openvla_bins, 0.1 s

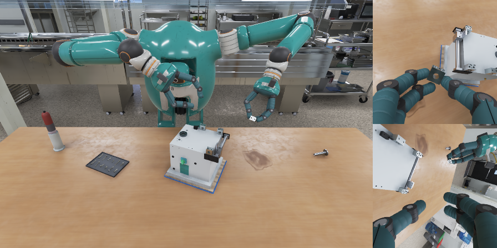R 25 -78 650, 80 57 20, 60 -76 -24, 27, tips 0 -23 145, 12 21 147, -12 22 147. L 250 -27 755, -38 92 3, -91 -38 19, 11, tips 0 17 145, 12 -16 147, -12 -6 145. Base. Camera 607, 0 -84 -54

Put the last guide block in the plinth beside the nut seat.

128 128 128 128 128 128 54 128 128 128 128 128 128 128 128 128 111 124 120 119 130 132 0 128 128 128 128 128 128 128 128 128 128 128 128
